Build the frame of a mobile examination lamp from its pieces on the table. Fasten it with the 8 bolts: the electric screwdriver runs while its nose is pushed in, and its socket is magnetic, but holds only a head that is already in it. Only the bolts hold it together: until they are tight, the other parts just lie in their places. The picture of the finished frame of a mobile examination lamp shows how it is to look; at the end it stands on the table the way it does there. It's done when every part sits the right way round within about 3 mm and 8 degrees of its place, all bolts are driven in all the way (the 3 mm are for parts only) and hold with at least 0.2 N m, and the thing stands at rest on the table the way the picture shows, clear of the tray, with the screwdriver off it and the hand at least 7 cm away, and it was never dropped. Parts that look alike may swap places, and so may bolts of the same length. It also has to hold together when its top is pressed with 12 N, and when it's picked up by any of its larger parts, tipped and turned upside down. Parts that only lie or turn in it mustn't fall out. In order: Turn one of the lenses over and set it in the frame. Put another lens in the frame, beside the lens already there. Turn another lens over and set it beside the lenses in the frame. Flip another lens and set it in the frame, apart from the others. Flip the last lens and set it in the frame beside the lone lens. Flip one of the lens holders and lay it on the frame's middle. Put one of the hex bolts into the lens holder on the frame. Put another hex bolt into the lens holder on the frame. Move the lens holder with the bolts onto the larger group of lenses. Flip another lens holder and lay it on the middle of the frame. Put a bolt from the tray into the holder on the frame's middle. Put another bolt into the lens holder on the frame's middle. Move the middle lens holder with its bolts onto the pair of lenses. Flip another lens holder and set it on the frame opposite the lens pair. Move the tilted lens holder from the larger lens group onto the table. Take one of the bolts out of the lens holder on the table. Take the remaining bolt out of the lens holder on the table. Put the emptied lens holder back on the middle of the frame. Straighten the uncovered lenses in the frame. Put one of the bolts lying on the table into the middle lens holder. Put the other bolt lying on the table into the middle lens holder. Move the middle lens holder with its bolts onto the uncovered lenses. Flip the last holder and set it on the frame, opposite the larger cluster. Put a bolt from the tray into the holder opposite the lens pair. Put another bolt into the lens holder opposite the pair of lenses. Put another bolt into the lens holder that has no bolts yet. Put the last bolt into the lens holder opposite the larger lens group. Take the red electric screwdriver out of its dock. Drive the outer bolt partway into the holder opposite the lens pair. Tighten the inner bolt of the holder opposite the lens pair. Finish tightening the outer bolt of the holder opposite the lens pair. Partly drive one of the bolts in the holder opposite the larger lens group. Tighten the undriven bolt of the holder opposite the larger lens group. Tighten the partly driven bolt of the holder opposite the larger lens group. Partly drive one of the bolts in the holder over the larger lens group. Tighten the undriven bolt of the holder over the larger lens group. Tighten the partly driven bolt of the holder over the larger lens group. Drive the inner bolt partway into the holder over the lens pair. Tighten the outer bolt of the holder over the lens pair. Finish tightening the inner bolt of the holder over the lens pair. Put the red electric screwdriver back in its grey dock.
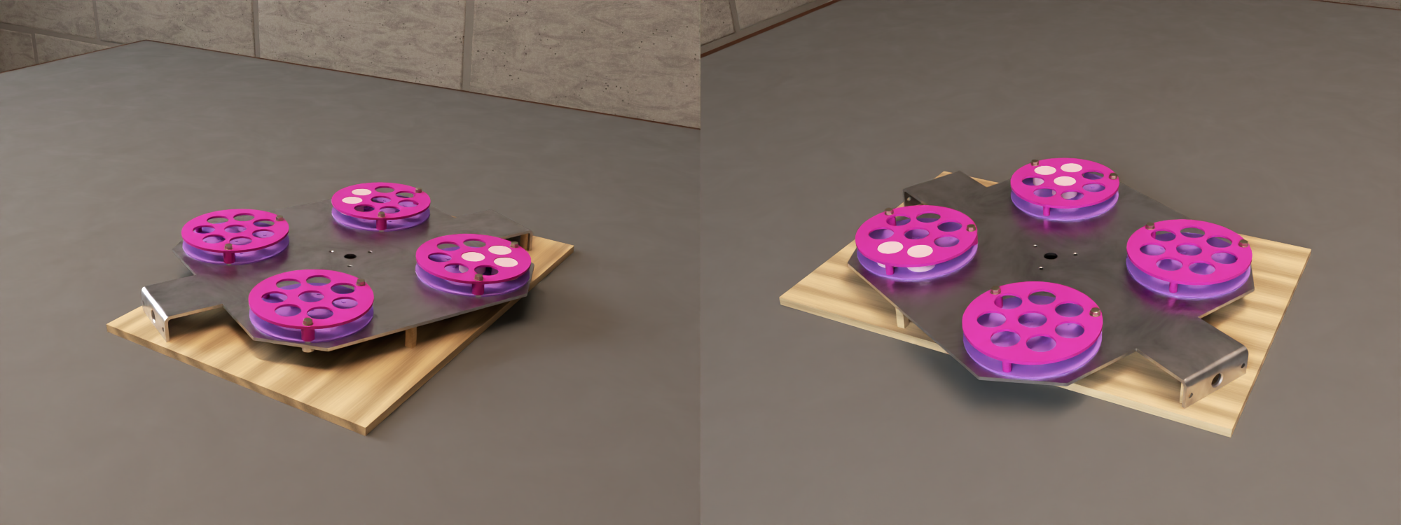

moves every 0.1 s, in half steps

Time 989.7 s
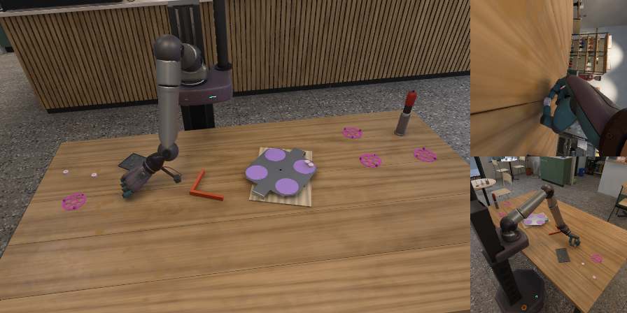C539 R387719474438572532454500411007t518531606i518561607m507544566r490541559l478541554e439598515

R497492502479500461500
R498494501478500456500
R497494502477500455500
R498496504479500454500
